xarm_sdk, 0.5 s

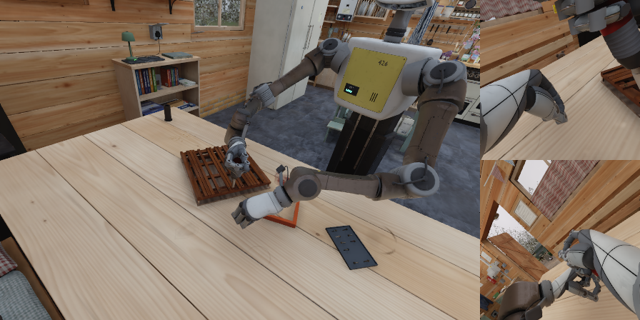R 756 95 218, -15 99 -8, 98 16 13, 0, tips 25 81 121, 25 86 104, 6 47 79, -12 39 73. L 806 122 57, 17 -33 -93, -98 6 -21, 0, tips 19 -45 122, 20 -56 123, 7 -47 74, -11 -45 67. Base. Camera 1104 475 605, -50 -65 -57, -83 55 9
right.set_servo_cartesian([756.4, 95.5, 217.7, 121.5, -81.0, 157.3])
right.set_gripper_position(0)
right.move_thumb(24.8, 81.4, 121.0)
right.move_index(25.0, 85.8, 103.6)
right.move_middle(5.9, 46.5, 78.7)
right.move_ring(-12.2, 38.6, 72.6)
left.set_servo_cartesian([806.5, 122.1, 56.5, -167.4, -18.3, -97.8])
left.set_gripper_position(0)
left.move_thumb(18.8, -45.4, 121.7)
left.move_index(19.6, -56.4, 123.3)
left.move_middle(7.2, -47.2, 74.4)
left.move_ring(-10.8, -44.8, 66.6)
base.move(0.0, 0.0, 0.0)

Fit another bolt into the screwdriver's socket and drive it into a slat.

right.set_servo_cartesian([737.4, 65.9, 235.7, 77.0, -75.0, 200.9])
right.set_gripper_position(4)
right.move_thumb(28.2, 96.1, 108.9)
right.move_index(24.9, 79.3, 102.9)
right.move_middle(5.8, 47.9, 76.1)
right.move_ring(-12.4, 40.6, 68.8)
left.set_servo_cartesian([806.4, 122.1, 56.6, -167.4, -18.3, -97.8])
left.move_thumb(17.7, -46.5, 121.1)
left.move_index(19.7, -54.7, 122.2)
left.move_middle(6.4, -47.4, 74.4)
left.move_ring(-10.7, -44.8, 66.7)
